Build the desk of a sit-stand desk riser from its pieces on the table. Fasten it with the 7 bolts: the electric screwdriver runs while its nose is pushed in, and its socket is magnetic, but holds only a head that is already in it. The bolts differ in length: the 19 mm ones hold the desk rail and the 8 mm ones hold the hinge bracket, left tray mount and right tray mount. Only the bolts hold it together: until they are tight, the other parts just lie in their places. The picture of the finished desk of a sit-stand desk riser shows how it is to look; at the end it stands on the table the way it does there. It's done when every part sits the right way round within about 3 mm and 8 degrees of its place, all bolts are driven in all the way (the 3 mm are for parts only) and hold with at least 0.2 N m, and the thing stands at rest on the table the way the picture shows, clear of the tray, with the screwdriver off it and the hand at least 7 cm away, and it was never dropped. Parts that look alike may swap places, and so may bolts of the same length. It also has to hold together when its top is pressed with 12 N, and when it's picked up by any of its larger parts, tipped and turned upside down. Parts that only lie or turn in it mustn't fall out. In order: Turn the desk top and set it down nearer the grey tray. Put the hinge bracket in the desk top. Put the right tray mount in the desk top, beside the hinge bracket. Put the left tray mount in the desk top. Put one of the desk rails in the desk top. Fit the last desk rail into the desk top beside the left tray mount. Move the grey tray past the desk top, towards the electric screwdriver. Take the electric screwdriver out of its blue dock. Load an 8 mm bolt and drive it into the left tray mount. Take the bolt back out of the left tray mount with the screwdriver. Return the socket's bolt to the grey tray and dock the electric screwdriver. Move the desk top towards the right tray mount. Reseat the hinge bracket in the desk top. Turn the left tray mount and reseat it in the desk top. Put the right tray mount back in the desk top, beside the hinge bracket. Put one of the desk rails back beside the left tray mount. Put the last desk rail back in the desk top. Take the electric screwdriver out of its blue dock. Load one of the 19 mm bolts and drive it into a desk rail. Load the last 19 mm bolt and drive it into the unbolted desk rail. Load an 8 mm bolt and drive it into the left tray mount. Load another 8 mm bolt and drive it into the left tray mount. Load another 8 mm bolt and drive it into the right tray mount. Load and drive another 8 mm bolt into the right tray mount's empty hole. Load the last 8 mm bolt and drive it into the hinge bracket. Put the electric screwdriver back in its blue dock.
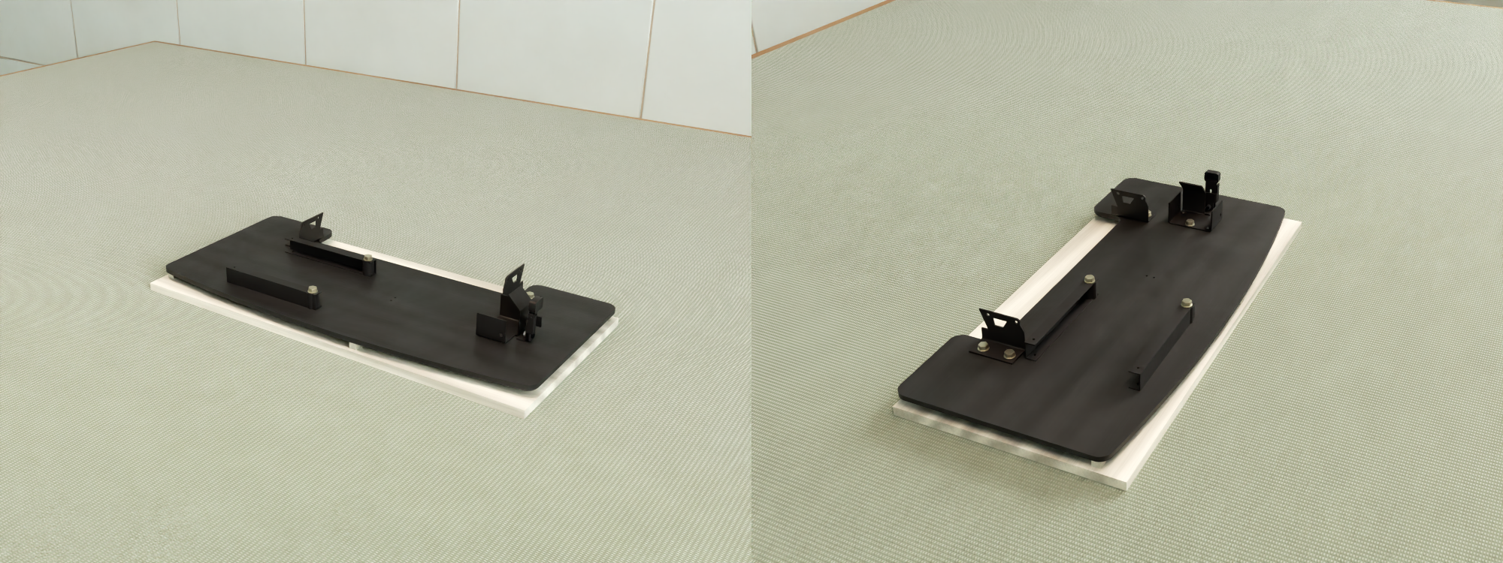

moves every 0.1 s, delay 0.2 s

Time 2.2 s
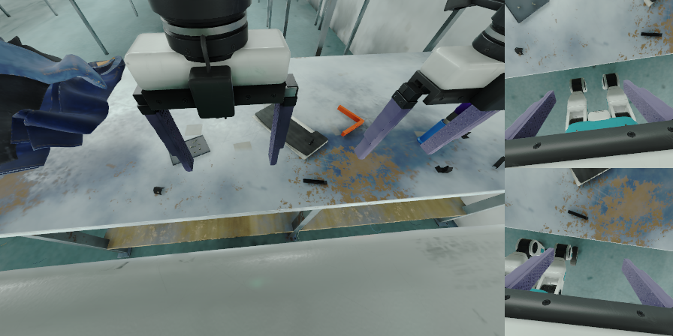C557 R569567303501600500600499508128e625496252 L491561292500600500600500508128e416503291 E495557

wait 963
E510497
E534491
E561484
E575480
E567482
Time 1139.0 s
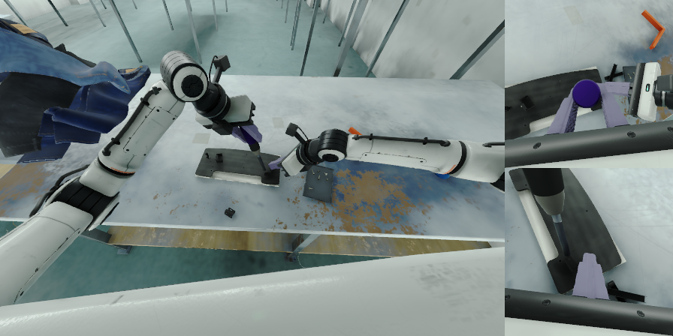C554 R518627346458581540568500573000e612555288 L501592344543584533589466471037e420576286 E494554

hold
hold
hold
hold
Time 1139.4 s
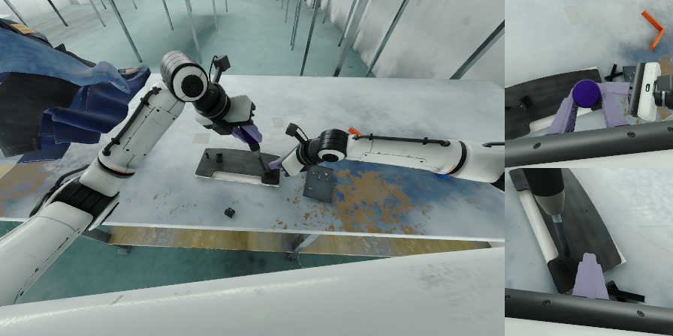C554 R518627346458581540568500573000e612555288 L501592344543584533589466471037e420576286 E494554

hold
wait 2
R502510499
R502505499
R502496499
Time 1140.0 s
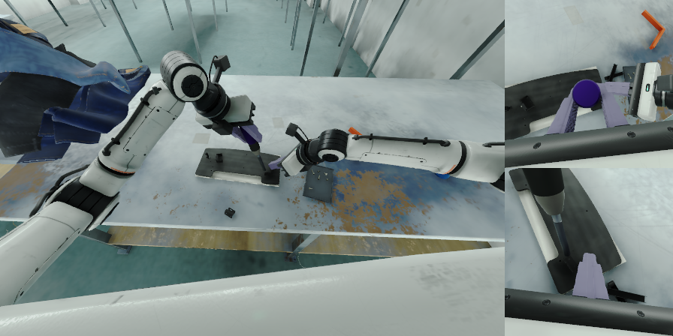C554 R518627346458581540568500573000e612555288 L501592344543584533589466471037e420576286 E494554

R502486499
R501477500498501500500e502486502
R505482498492506502500
R511492495483513504514
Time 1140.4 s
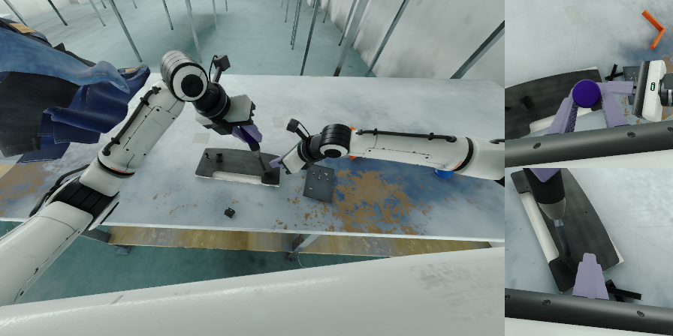C554 R519623345459582539569500573000e612554288 L501592344543584533589466471037e420576285 E494554

R515500493478517506507
R516504491476519507508
R517505491475519507500
R517505491475519507500
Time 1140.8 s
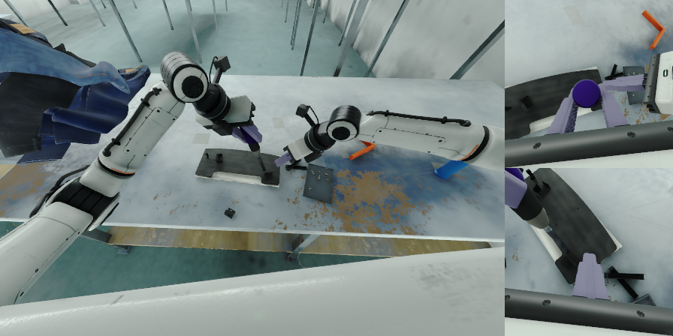C554 R524621343459588525581523554000e614550287 L501593344543584533589466471037e420576285 E494554

R516505491475519507495
R515504491475519507506
R515502492475519507500
R515502493476519507500
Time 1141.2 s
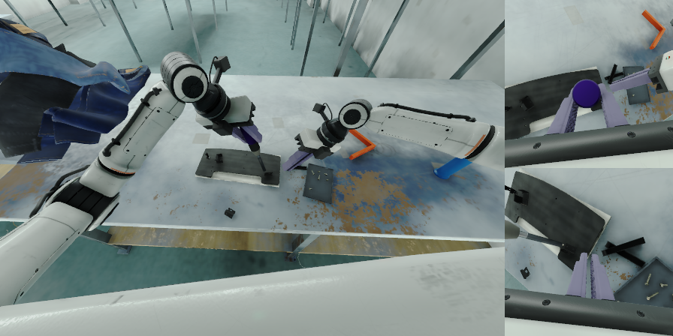C554 R531623339453588503588546515011e615551285 L501593344543584533589466471037e420576285 E494554

R515502493476519507500e502502497
R515502493475519507505
R514501494475519507500
R514501494476519507500
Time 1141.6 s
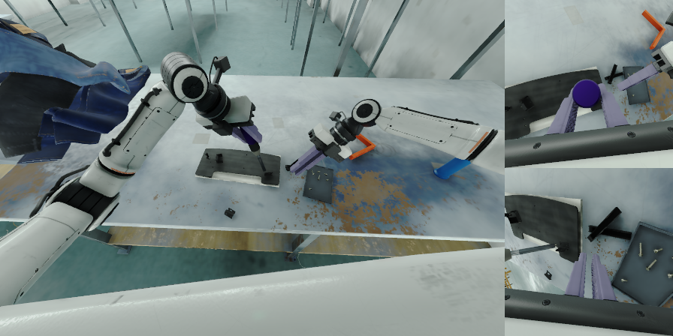C554 R538624336442580487580553471016e617553284 L501593344543584533589466471037e420576285 E494554

R514502494476519507500 L500494499
R515502495475519507500 L501486499
R515501495475519507500 L508484496501500499500
R515501495476519507500 L518488491503499498500
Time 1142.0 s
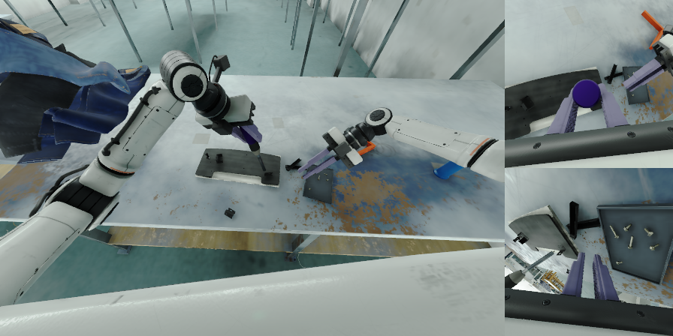C554 R544625333428566478559542431016e617556282 L501591344543584533589466471037e420576285 E494554

R515501495476518507500 L527494486505499497500
R514501496477517506500 L534499483506500497500
R511501498481515505500 L536501483507500497500
R508501499487511504500e503509493 L537500483507500496500
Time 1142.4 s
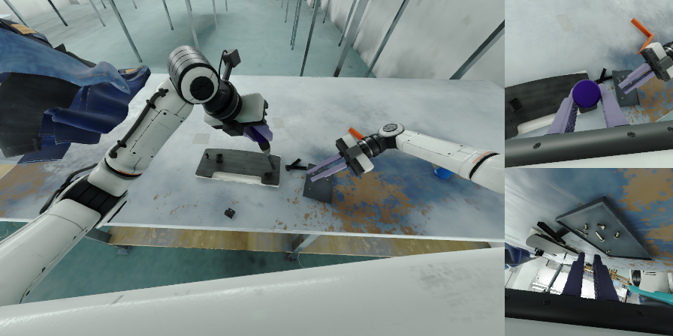C554 R551625331415549479532515407016e618560278 L510587340545581538589465470037e424576287 E494554

R505500500493506502500 L536500483506500496500
R502500500497502501500 L534501484506499496500
L528501486505500497500
L520502489503500498500
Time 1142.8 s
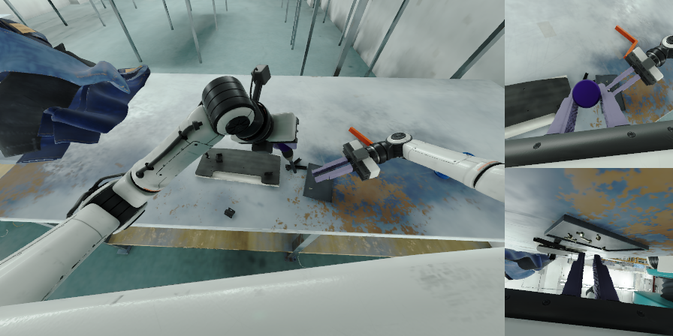C554 R554624331410541483518500402016e619562275 L526587332548574546587464467037e432580285 E494554

L511501494502500499500
hold
hold
hold
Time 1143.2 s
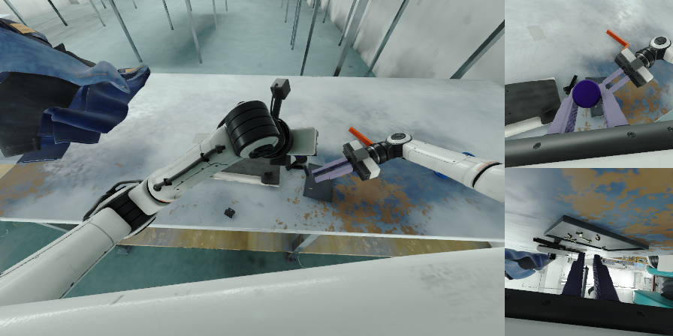C554 R554625331410541483518499402016e619562276 L533588329550571550586463466037e438582284 E494554

hold
hold
hold
hold
hold
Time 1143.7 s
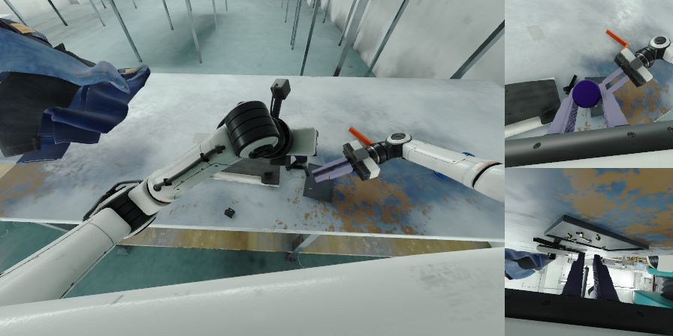C554 R554625331410541483519500402016e619562276 L533588329550571550586463465037e438582284 E494554

hold
hold
hold
hold
hold
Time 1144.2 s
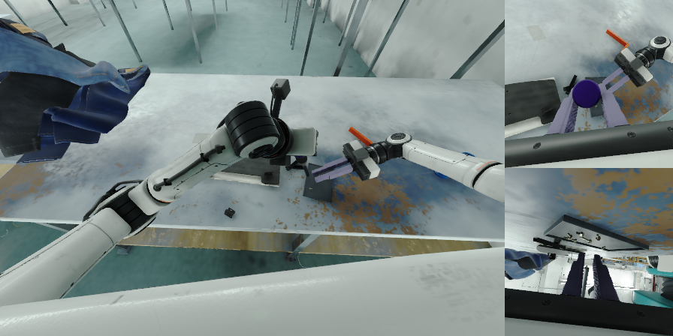C554 R554625331410541483519500402016e619562276 L533588329550571550586463465037e438582284 E494554

hold
hold
hold
hold
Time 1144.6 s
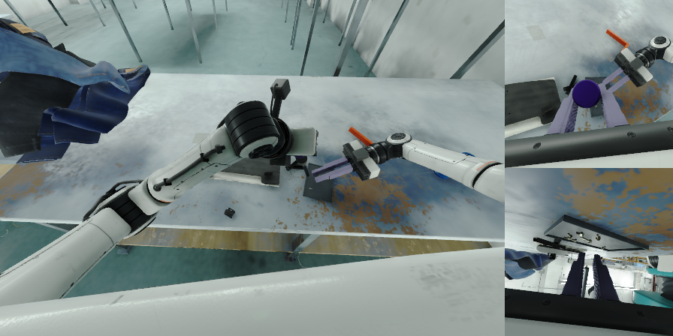C554 R554625331410541483519500402016e619562276 L533588329550571550586463465037e438582284 E494554

hold
hold
hold
hold
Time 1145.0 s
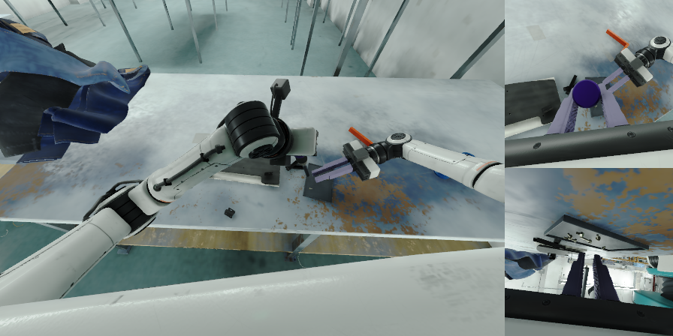C554 R554625331410541483519500402016e619562276 L533588329550571550586463465037e438582284 E494554

hold
hold
hold
hold
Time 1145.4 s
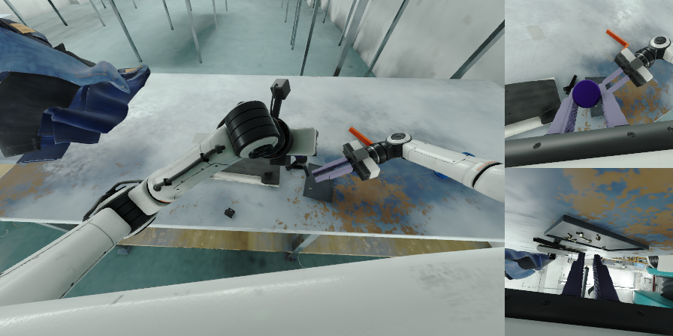C554 R554625331410541483519500402016e619562276 L533588329550571550586463465037e438582284 E494554

hold
hold
hold
hold
